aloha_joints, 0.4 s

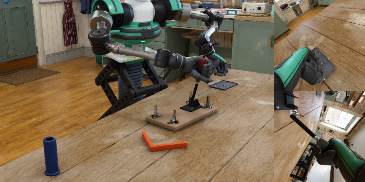R joints 77 41 -70 59 -37 43 28, 733 -168 191, 88 31 -37, -32 95 2, 0, tips 35 63 103, 20 37 69, 5 35 70, -9 30 67, -21 29 65. L joints 71 66 -87 130 38 -95 154, 431 249 55, 30 -22 -93, -18 -97 17, 0, tips 18 -40 105, 19 -53 107, 7 -44 67, -10 -42 60, -21 -40 54. Torso joints 226. Base. Camera 1634 -1264 594, -75 59 -31, 62 78 -1
[1.241, 1.145, -1.524, 2.263, 0.667, -1.661, 2.693, 0.00, 0.018, -0.040, 0.105, 0.019, -0.053, 0.107, 0.007, -0.044, 0.067, -0.010, -0.042, 0.060, -0.021, -0.040, 0.054, 1.341, 0.709, -1.220, 1.038, -0.654, 0.745, 0.483, 0.00, 0.035, 0.063, 0.103, 0.020, 0.037, 0.069, 0.005, 0.035, 0.070, -0.009, 0.030, 0.067, -0.021, 0.029, 0.065, 0.226, 0.000, 0.000, 0.000]

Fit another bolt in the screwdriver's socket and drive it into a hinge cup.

[1.210, 1.205, -1.563, 2.337, 0.405, -1.425, 2.679, 0.00, 0.018, -0.040, 0.104, 0.019, -0.053, 0.107, 0.007, -0.044, 0.067, -0.010, -0.042, 0.060, -0.022, -0.040, 0.054, 1.327, 0.719, -1.183, 1.194, -0.597, 0.648, 0.603, 0.00, 0.034, 0.065, 0.102, 0.021, 0.044, 0.056, 0.005, 0.043, 0.056, -0.011, 0.040, 0.051, -0.022, 0.039, 0.047, 0.227, 0.000, 0.000, 0.000]
